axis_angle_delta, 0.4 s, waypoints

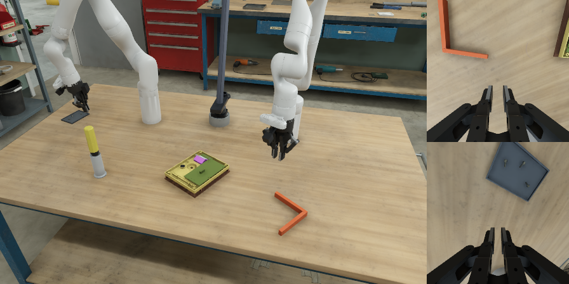R 167 -614 91, -19 8 -98, -96 -24 16, 11. L 401 312 150, 2 0 -100, -44 -90 -1, 18. Camera 1350 345 812, -80 -22 -55, -26 96 -1

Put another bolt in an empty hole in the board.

right position: -2.4 -7.3 -1.0; rotation: -0.23 -0.15 -0.96 25.2
left position: 0.0 0.0 0.0; rotation: -0.71 0.69 0.14 0.2
